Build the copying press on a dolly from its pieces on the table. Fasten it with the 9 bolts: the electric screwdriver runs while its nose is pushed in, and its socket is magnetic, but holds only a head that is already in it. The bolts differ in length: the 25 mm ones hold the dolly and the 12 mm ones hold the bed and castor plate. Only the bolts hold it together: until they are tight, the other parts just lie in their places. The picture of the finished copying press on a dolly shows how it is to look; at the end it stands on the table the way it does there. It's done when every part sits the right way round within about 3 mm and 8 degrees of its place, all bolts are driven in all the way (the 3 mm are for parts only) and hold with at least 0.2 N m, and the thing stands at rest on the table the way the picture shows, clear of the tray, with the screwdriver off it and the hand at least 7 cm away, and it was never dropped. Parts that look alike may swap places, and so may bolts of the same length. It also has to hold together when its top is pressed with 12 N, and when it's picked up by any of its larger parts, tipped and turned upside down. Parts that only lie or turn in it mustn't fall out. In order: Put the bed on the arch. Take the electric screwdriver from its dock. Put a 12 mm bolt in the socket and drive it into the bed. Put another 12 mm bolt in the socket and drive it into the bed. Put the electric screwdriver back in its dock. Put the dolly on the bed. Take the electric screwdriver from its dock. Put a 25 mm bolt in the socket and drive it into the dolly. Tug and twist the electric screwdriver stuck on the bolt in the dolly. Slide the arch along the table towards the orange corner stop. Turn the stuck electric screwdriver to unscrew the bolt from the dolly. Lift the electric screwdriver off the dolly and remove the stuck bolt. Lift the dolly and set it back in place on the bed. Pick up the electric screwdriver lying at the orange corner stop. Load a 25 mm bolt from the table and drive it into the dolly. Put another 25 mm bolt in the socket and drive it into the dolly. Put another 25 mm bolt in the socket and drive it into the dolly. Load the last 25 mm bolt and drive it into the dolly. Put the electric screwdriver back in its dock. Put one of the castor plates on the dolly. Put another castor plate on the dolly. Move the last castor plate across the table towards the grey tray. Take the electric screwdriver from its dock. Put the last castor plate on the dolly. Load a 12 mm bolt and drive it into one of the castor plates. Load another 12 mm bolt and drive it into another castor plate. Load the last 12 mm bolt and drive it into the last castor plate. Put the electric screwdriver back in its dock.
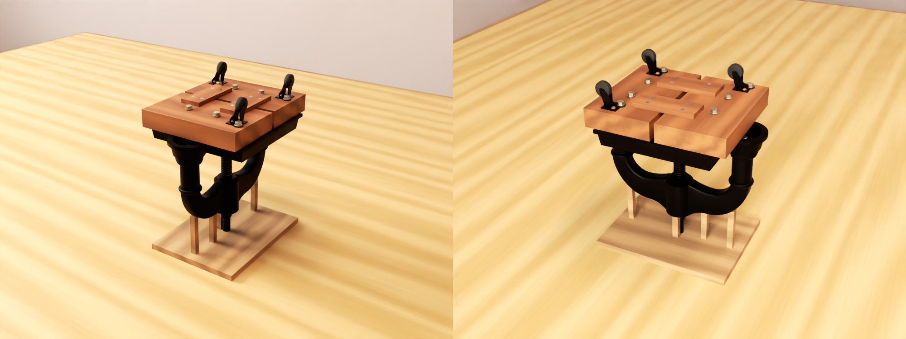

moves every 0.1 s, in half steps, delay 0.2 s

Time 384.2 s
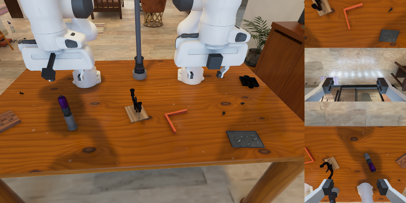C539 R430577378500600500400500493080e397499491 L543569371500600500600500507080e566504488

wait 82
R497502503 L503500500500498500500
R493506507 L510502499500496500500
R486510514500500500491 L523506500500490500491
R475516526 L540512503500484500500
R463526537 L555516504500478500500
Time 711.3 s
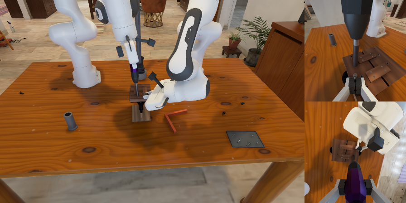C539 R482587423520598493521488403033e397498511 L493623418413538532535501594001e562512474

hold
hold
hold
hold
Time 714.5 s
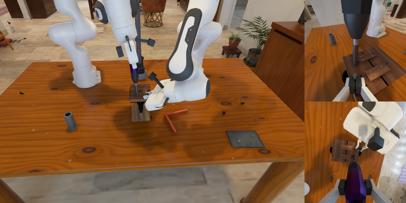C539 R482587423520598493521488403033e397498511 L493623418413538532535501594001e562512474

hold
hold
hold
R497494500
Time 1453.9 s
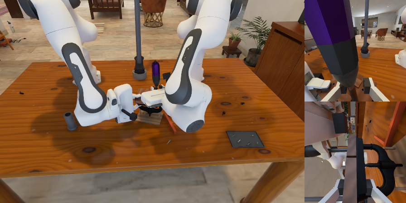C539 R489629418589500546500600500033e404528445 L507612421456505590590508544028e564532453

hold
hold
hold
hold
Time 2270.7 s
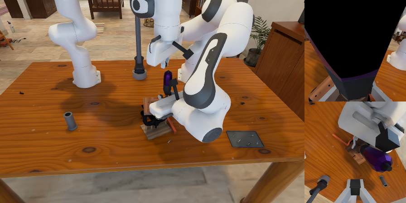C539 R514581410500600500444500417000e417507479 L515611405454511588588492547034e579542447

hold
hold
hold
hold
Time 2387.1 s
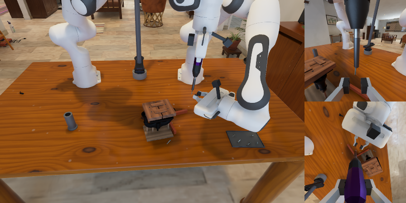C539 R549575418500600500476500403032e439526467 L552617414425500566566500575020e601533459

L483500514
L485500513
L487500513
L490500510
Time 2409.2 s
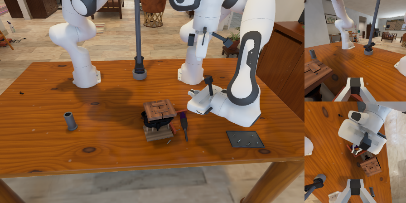C539 R548575417500600499475500403000e439526467 L546617419425502566566501575000e598528461

R448514490500512500500
R429520486500516500500
R414524485500520500500
R405526482500522500500
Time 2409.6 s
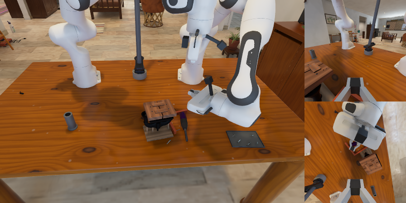C539 R541577415500600499470499405000e433521468 L546617419425502566566501575000e598528461

R401528481500522500500
R399528482503522500500
R399524482503522500500
R402522482500522500500
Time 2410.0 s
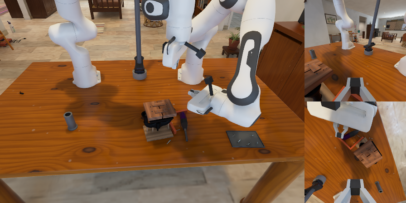C539 R522583412500600499456499410000e420510474 L546617419425502566566501575000e598528461

R404522481499522501500
R405524479501522501500
R407526481501522501500
R404526481500522500500
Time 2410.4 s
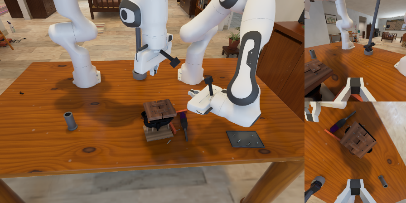C539 R500589408500600499441499419000e411504482 L546617419425502566566501575000e598528461

R405526482500520500500
R405528479500522500500
R407528481500522503500
R404528478500522503500
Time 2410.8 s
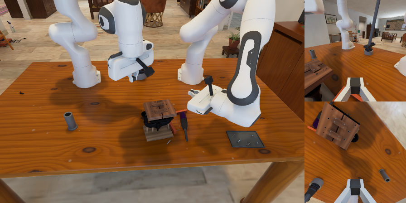C539 R477595403500600500427500431000e405500490 L546617419425502566566501575000e598528461

R405528479500522500500
R407526481500522500500
R411524482500520500500
R424520483500516500500
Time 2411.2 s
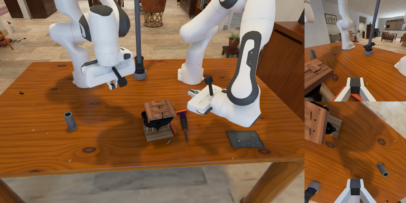C539 R457601399500600500417500445000e401499492 L546617419425502566566501575000e598528461

R438516486501514501500
R459510490500510503500
R475508494
R490504499500502500500
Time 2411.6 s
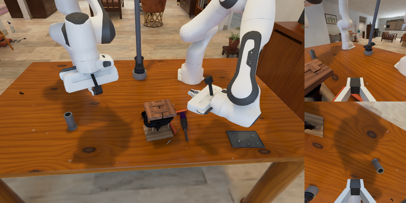C539 R443605396500600501411500454000e400499493 L546617419425502566566501575000e598528461

hold
hold
R500500500
hold
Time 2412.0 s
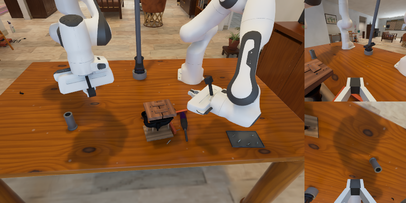C539 R439606395500600501410500456000e399499492 L546617419425502566566501575000e598528461

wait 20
L499500499497500500500
L497500497493500501540
L493498496484502502540
L490498496479502502540
L486494494472502503540
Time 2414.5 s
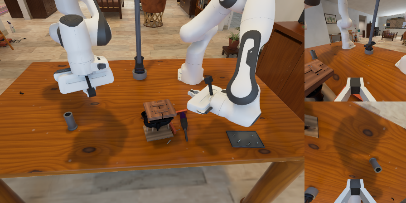C539 R439606395500600501410500456000e399499492 L545617419425504566566504575000e598528461

L483496494466504503540
L480494492463506503540
L482496493465506502535
L483494492465506502500
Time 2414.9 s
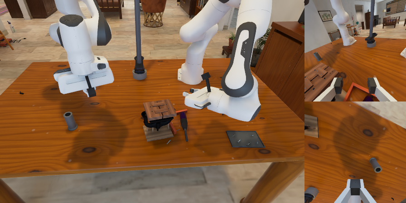C539 R439606395500600501410500456000e399499492 L541616417427519566568525569059e594522465

L482494490463508503500
L482496490465508502500
L480496492465510502500
L482494490463512500500
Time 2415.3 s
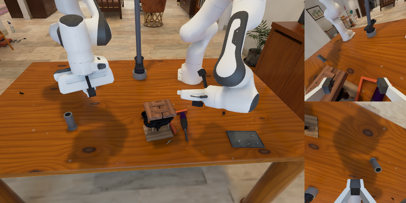C539 R439606395500600501410500456000e399499492 L538615415430534563571544555080e589517469

L482496490465512499500
L482496490466514500500
L482496490466514500500
L480496492466516500500
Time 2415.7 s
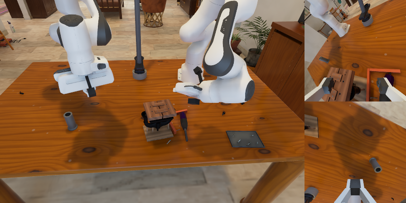C539 R439606395500600501410500456000e399499492 L534614413435548559574555538080e586514473

L480496492467516499500
L482496490467518499500
L483496489467518499500
L482496490469520497500
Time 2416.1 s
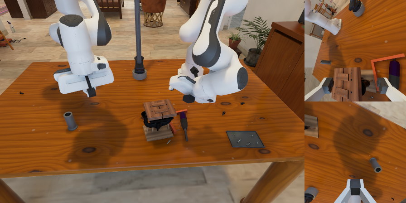C539 R439606395500600501410500456000e399499492 L530614411441562553577562513080e581510477

L482496490470520496500
L482496490470522496500
L482498490472522497500
L482498490472522497500
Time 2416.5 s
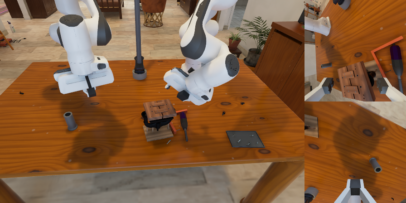C539 R439606395500600501410500456000e399499492 L526613409450574545578561486080e577507481

L480498489472522495500
L480496489472524495500
L482496490475526494500
L482498490476526493500
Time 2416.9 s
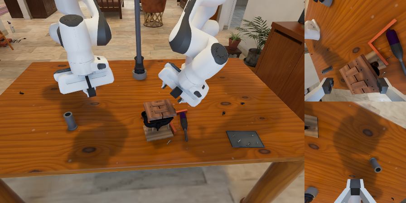C539 R439606395500600501410500456000e399499492 L522612406460584536575553461080e573505484

L482500490474526492500
L482500490474526492500
L482502490477528492500
L482502490479528490500
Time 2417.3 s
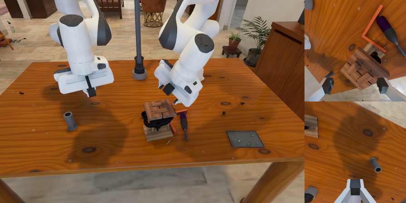C539 R439606395500600501410500456000e399499492 L518612404471592527567540437080e570504487

L482502490479528490500
L482502490479528490500
L484506490480528489500
L486510492482530487500
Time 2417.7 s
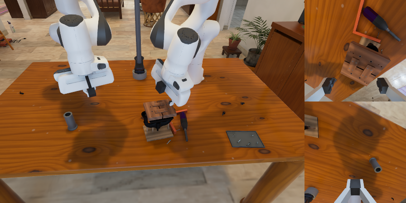C539 R439606395500600501410500456000e399499492 L514612402483597515551522417080e567504488

L487514493483528486500
L489518494484526487500
L491522494486522489500
L494522497491516492500
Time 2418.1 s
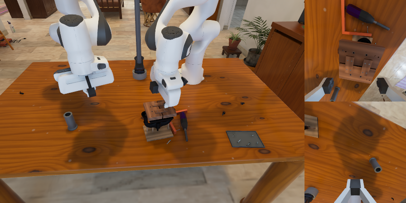C539 R439606395500600501410500456000e399499492 L511615400494600506535508407080e566504487

L497520500494512494500
L500514500
L501510499
hold
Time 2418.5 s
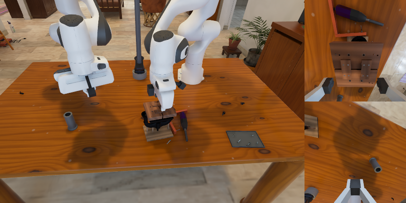C539 R439606395500600501410500456000e399499492 L510619400500600500524500403080e566506484

hold
hold
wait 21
L500502500499500499500
L500506500
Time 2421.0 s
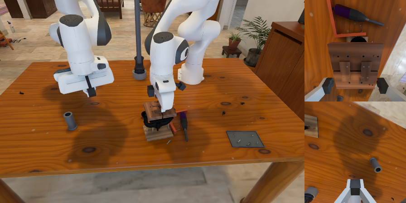C539 R439606395500600501410500456000e399499492 L510620400500600500525500403080e566506483

L500512500
L500520500
L499522499
L501518499
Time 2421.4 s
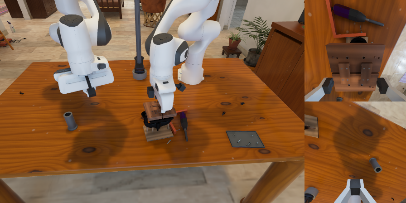C539 R439606395500600501410500456000e399499492 L510623400500600500525500403080e566507482

L501512499
L501506499
L500502500
hold
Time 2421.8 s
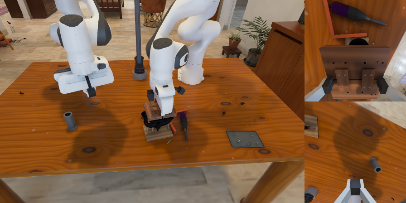C539 R439606395500600501410500456000e399499492 L510625399500600500525500403080e566508480

L500500500500500500491
hold
hold
hold
L500500500500500500491
